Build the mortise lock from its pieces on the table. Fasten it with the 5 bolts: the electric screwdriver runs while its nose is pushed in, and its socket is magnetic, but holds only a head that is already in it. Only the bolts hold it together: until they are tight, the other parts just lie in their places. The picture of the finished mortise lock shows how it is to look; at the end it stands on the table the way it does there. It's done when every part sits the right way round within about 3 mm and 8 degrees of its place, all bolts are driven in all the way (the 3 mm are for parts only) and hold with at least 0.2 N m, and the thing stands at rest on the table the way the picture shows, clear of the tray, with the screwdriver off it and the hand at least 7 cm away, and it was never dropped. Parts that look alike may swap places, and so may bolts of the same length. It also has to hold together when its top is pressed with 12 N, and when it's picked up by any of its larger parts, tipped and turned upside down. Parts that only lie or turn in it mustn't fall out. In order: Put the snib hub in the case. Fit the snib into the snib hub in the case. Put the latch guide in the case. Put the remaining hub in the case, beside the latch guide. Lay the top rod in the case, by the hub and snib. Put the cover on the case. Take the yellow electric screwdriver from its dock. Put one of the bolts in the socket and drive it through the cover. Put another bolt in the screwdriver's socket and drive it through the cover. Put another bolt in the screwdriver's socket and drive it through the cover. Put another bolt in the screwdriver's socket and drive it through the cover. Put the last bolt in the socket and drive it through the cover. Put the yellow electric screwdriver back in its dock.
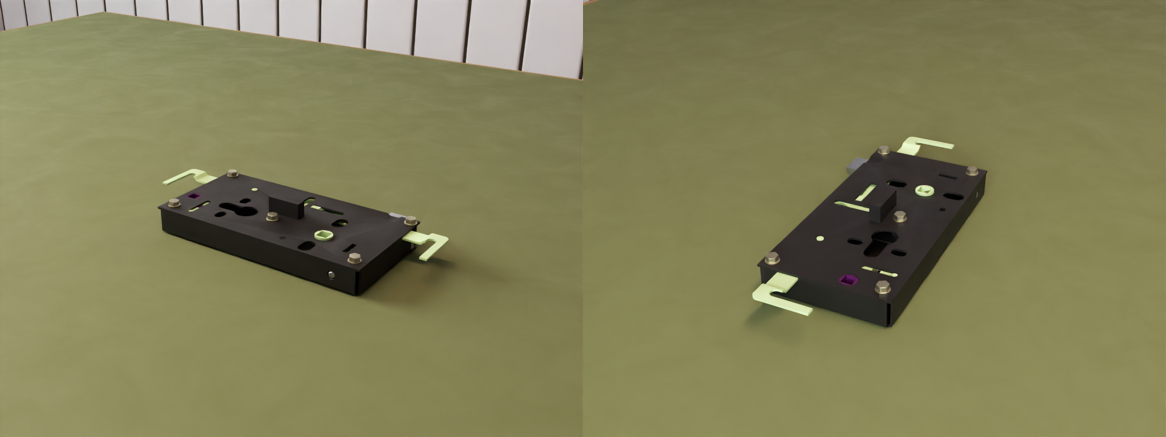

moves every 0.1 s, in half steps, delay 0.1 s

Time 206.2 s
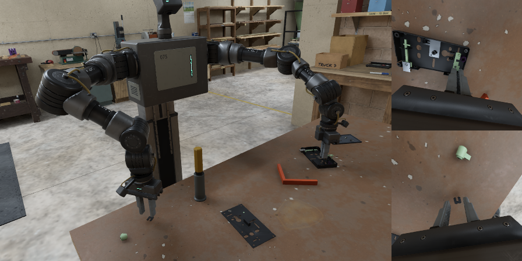C523 R449650424500600500406500535031e401543424 L629646501500600498507498400004e597548548

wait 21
L500502500
L500506500499500502500
L500512500497500501500
L502518501
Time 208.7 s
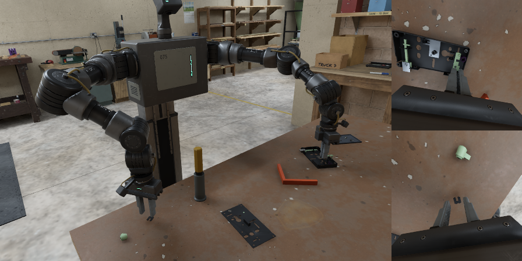C523 R449650424500600500406500535031e401543423 L629647501499600498507498400004e597549548

L500522500
L501522498
L501518498
L500512500
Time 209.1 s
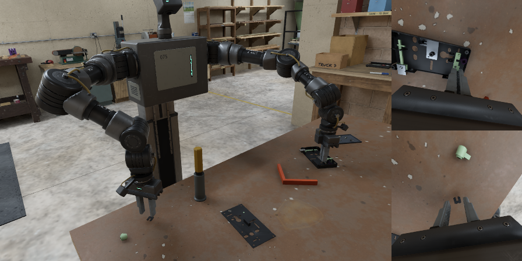C523 R449650424500600500406500535031e401543424 L629651500499600497507497400004e596552547

L500508500
L500506500
L500506500
hold
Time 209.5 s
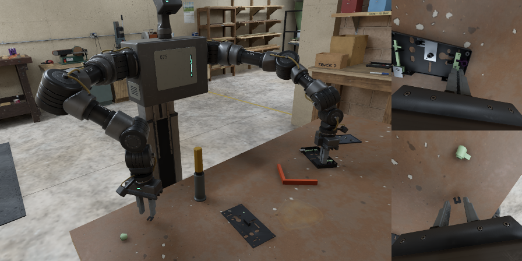C523 R449650424500600500406500535031e401543424 L629653500499600497507497400004e596553546

hold
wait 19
L500500500500500500515
L500500500500500500505
hold
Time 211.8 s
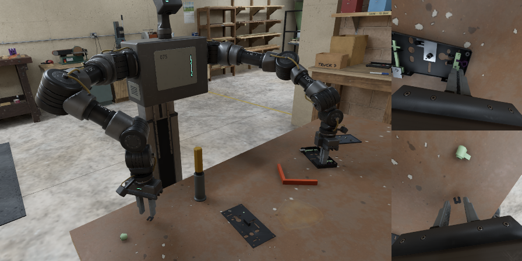C523 R449650424500600500406500535031e401543424 L629653500499600497507497400006e595554546

hold
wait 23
L496500501502500501500
L491500501504496499500
L489500507504484499500
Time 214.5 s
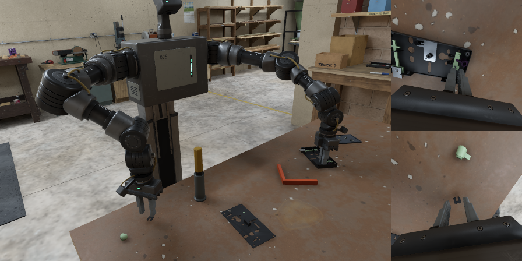C523 R449650424500600500406500535031e401543424 L629653500499600498507498400007e595554546

L490500511503470499500
L492500516502458501500
L496500518502456501500
L502500513500466500500
